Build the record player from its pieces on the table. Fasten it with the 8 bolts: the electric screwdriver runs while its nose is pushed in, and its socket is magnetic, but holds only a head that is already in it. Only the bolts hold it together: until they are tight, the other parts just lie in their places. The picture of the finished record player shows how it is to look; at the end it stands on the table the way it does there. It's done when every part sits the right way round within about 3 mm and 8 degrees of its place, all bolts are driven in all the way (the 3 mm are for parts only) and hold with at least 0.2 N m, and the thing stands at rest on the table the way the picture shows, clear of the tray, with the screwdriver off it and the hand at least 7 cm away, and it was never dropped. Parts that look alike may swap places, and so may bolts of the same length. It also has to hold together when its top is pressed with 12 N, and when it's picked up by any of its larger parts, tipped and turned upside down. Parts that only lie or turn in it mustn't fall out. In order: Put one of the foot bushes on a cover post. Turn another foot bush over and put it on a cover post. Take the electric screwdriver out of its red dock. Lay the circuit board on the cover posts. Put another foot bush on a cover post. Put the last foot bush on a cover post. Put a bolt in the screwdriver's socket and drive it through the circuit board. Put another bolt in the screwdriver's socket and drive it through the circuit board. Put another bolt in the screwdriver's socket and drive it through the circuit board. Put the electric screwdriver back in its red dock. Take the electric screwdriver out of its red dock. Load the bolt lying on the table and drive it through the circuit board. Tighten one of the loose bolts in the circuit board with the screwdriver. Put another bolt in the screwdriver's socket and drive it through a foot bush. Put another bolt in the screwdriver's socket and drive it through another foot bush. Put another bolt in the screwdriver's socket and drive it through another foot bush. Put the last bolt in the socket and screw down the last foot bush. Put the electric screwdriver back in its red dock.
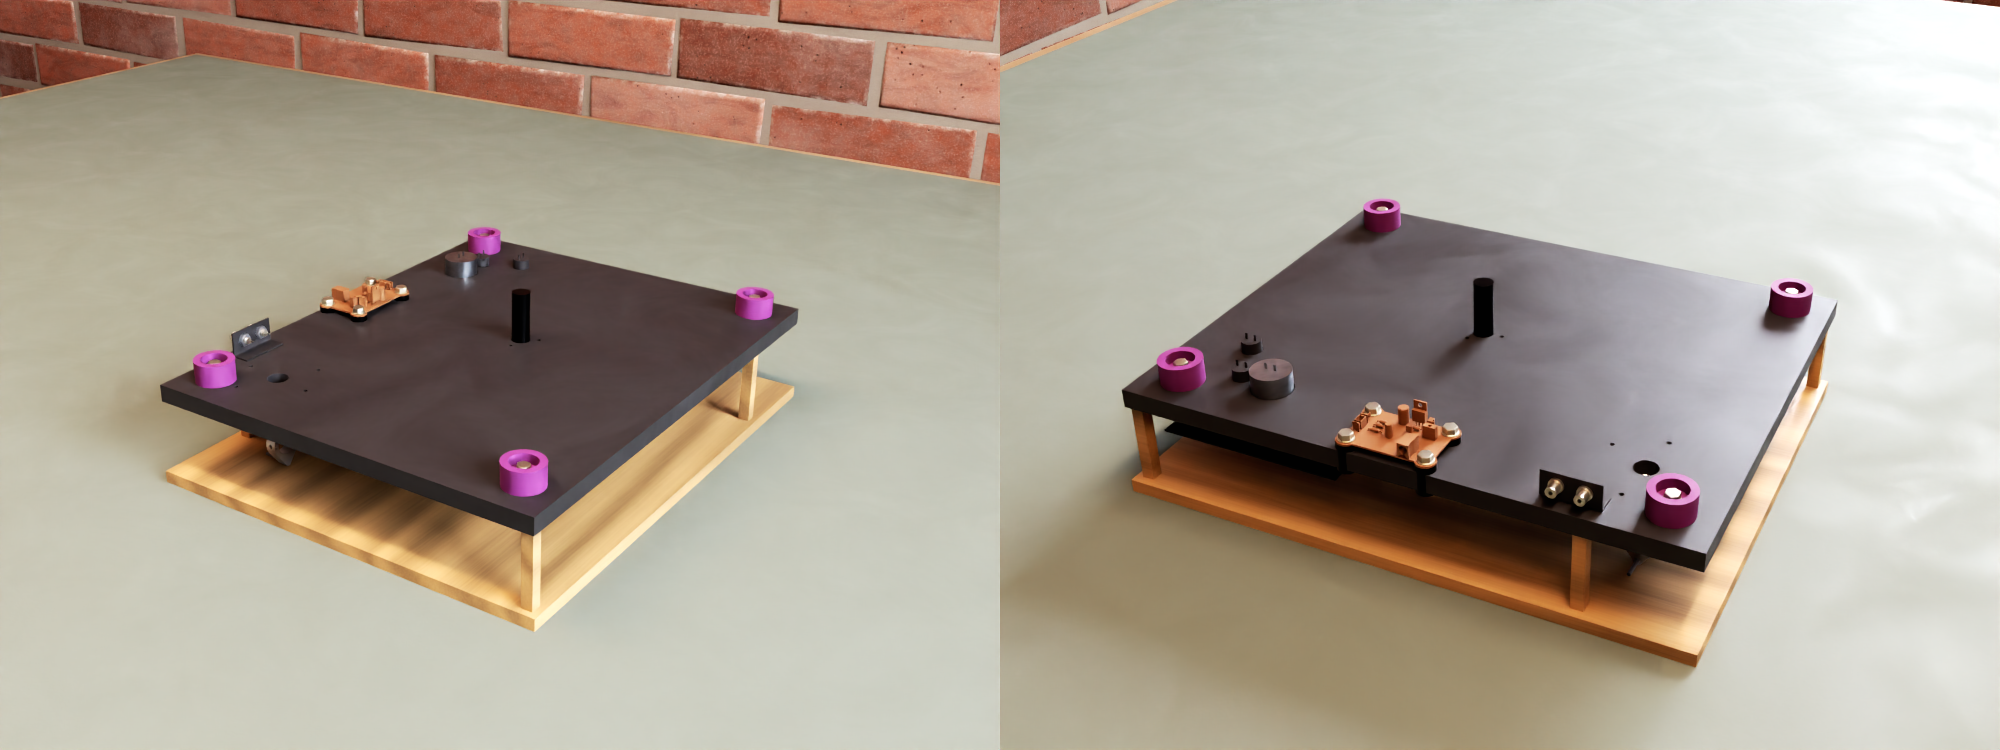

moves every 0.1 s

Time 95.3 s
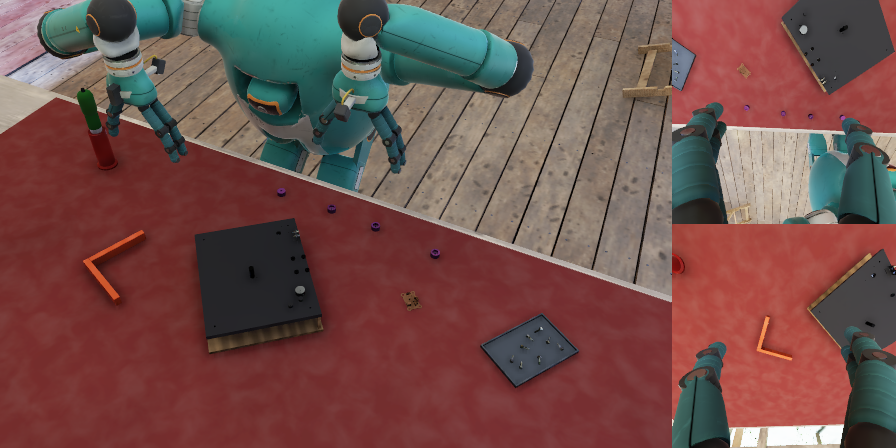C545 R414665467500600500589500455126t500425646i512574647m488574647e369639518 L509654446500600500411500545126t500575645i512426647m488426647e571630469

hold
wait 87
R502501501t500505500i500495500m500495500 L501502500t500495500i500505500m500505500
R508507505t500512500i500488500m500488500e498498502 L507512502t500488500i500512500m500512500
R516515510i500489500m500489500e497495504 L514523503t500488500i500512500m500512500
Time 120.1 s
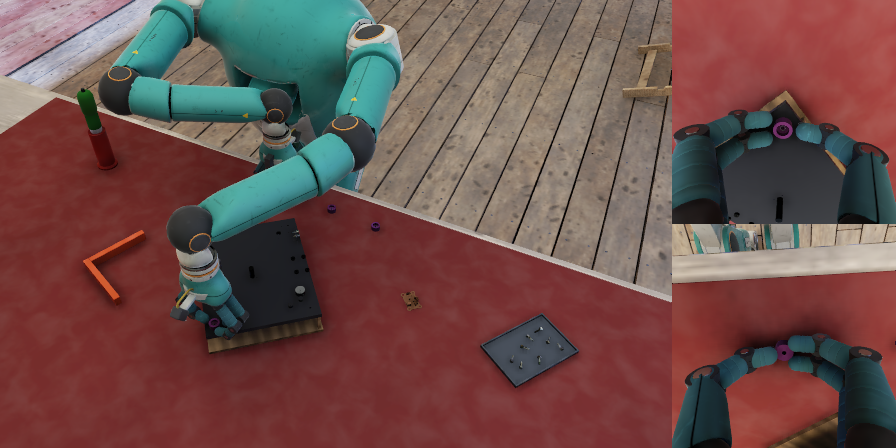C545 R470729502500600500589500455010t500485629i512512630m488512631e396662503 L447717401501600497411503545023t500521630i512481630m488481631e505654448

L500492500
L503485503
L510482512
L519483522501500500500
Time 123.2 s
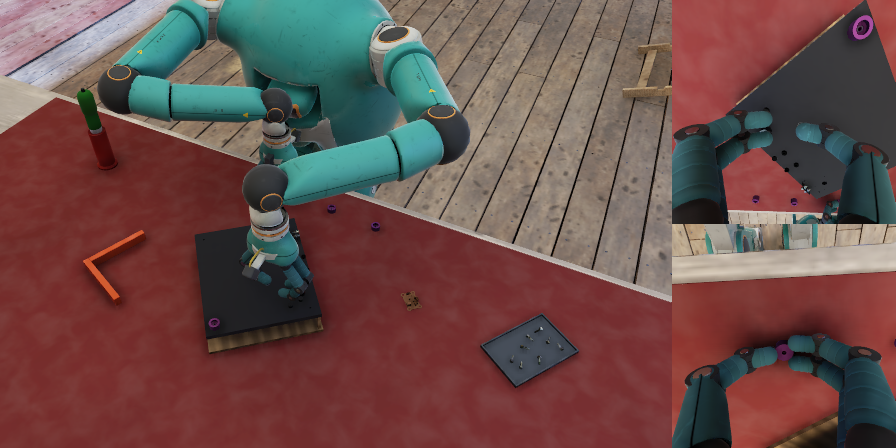C545 R470729502500600500589500455010t500485629i512512631m488512631e396661502 L475707414500600500411500545023t500521630i512481630m488481631e543645443

R486501506 B500516500
R486500507 B500516500
R485500506 B499516500
R485500506 B499517500
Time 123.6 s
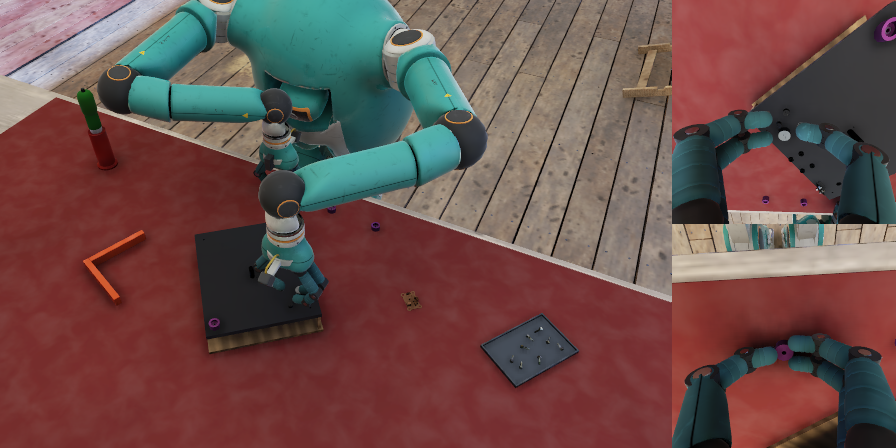C545 R470729502500600500589500455010t500485629i512512631m488512631e396661502 L481707411500600500411500545023t500521630i512481630m488481631e550645440

R486500507 B499517500
R486500506 B499516500
R486500506 B499515500
R486500506 B500515500
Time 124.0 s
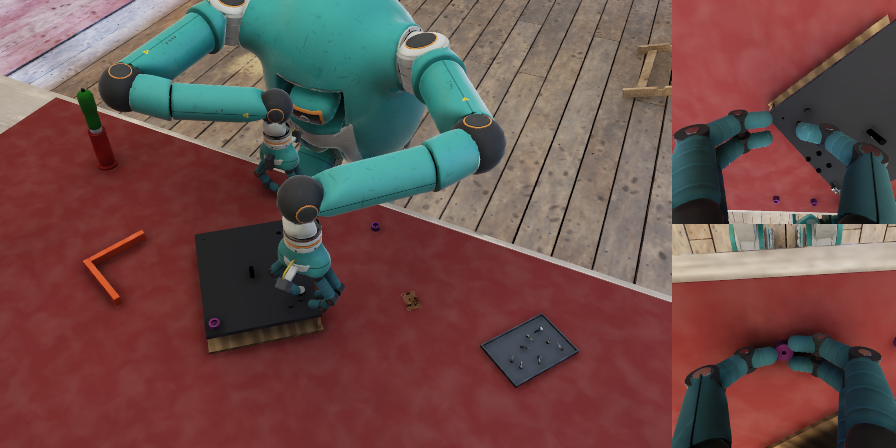C545 R470729502500600500589500455010t500485629i512512631m488512631e396660503 L488707408500600500411500545023t500521630i512481630m488481631e557645437

R487500506e488495509 B500515500
R488500505 B499514500
R488500505 B499513500
R489501506 B499512500
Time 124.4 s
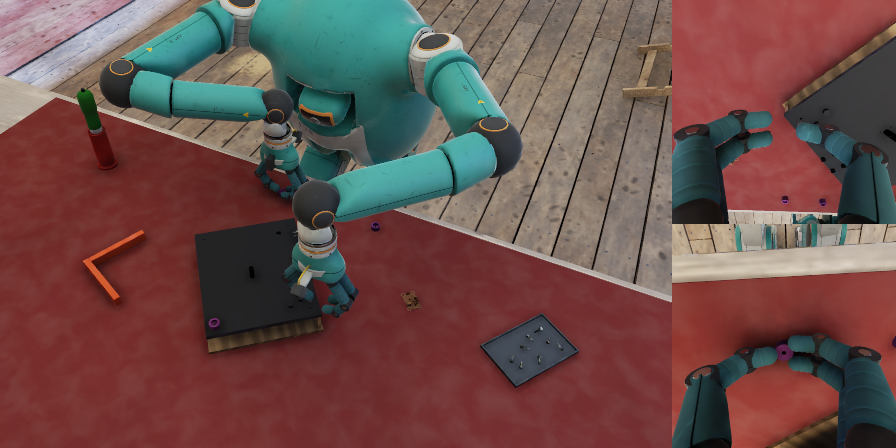C545 R470729502500600500589500455010t500485629i512512631m488512631e397659505 L494707406500600500411500545023t500521630i512481630m488481631e562645434

R490500505m500499500 B500511500
R491500504 B500510500
R492500503 B500508500
R493500503 B499507500
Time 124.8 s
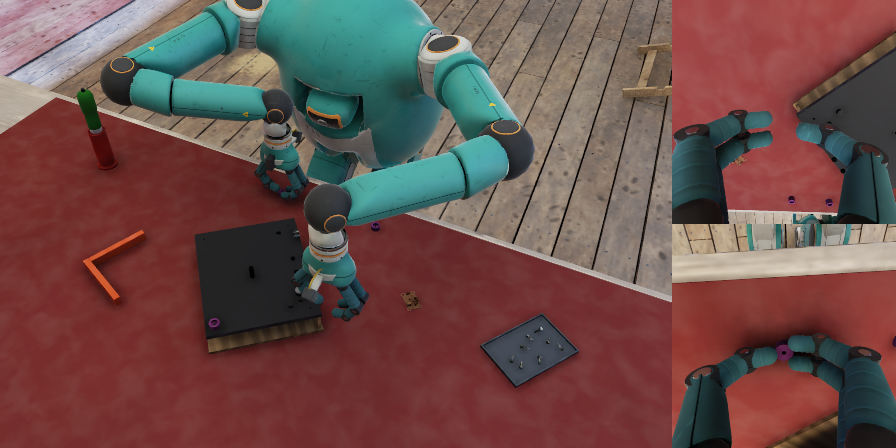C545 R470729502500600500589500455010t500485629i512512631m488512631e397659506 L498707404500600500411500545023t500521630i512481630m488481631e566645433

R494500502 B499506500
R496500502 B500505500
R497500501 B500503500
B500502500
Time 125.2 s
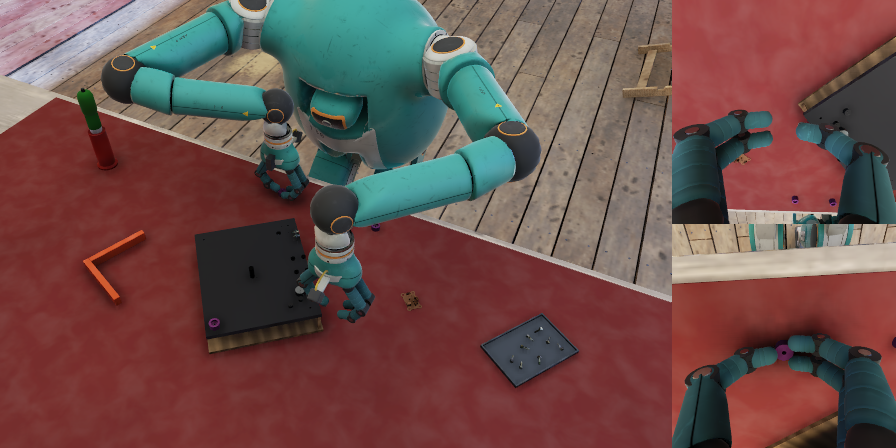C545 R471729502500600500589500455010t500485629i512512631m488512631e397658507 L500707403500600500411500545023t500521630i512481630m488481631e568645432

hold
hold
hold
hold
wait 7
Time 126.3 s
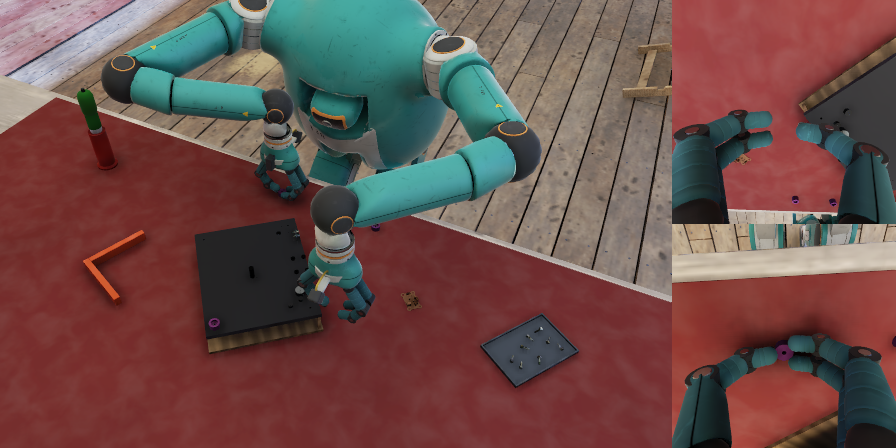C545 R471729502500600500589500455010t500485629i512512631m488512631e397658507 L500707403500600500411500545023t500521630i512481630m488481631e568645432

hold
hold
hold
hold
hold
hold
hold
hold
Rm500498499
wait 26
Rt500502500
hold
hold
